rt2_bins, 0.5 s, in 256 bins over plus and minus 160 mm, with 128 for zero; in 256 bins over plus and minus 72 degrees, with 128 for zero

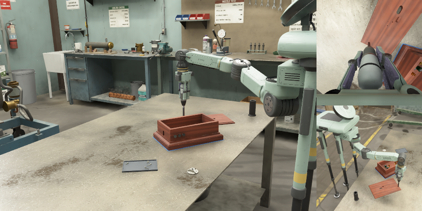R 840 -241 916, -1 0 -100, -95 32 1, 35. Base. Camera -55 1309 1359, 55 -79 -27, -82 -57 -3

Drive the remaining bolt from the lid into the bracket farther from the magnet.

0 128 128 123 128 128 128 255 128 128 128
